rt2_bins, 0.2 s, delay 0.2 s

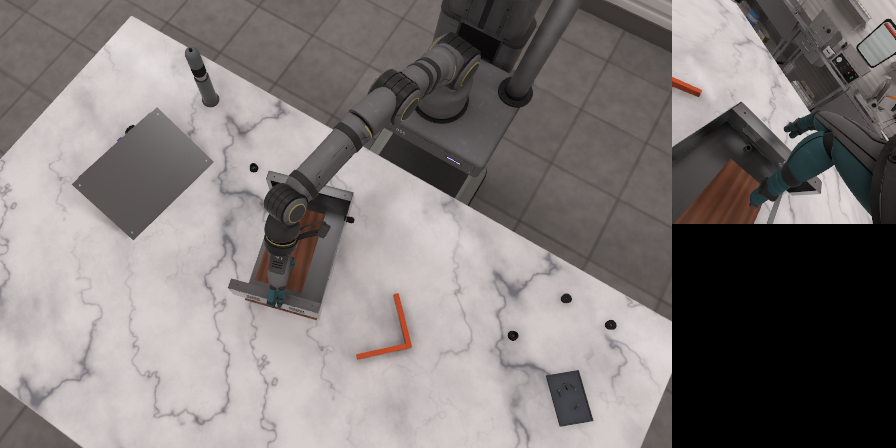R 694 -49 945, -1 0 -100, 96 28 -1, 81, tips 13 -10 103, 18 89 104, 3 89 105. Base. Camera 845 176 2072, -27 -17 -95, -53 84 0

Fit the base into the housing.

0 128 128 120 128 128 128 0 128 128 128 128 128 128 128 128 128 128 128 128
